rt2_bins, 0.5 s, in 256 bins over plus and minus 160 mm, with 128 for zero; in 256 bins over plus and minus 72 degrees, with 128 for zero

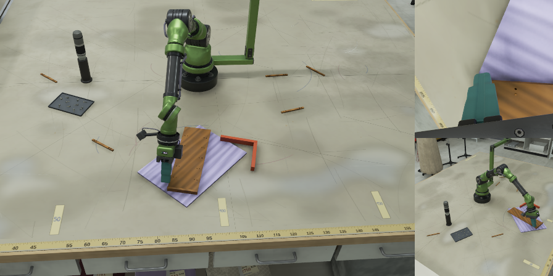R 584 -135 42, 37 -9 -92, -91 18 -38, 0. Camera 1506 -98 1079, -73 7 -68, 8 100 2

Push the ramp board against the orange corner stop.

0 127 125 114 128 127 128 255
